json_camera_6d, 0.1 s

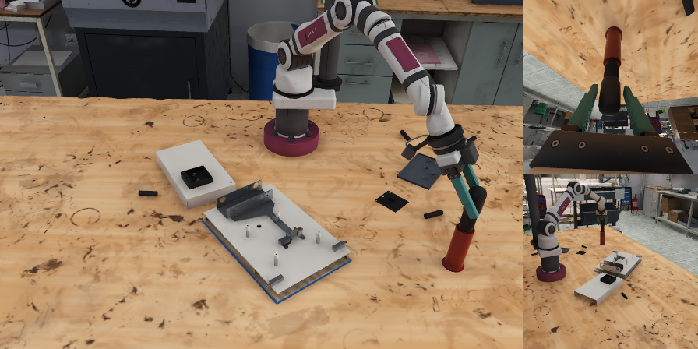R 439 62 989, 48 84 25, 53 -50 68, 48. Camera 815, 0 -80 -60
{"arm": {"position": [0.439, 0.062, 0.989], "rotation": [-0.701, 0.198, 0.685, 0.527, -0.503, 0.685], "gripper": 0.048}}

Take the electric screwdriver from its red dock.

{"arm": {"position": [0.439, 0.062, 0.989], "rotation": [-0.699, 0.200, 0.686, 0.528, -0.502, 0.685], "gripper": 0.048}}
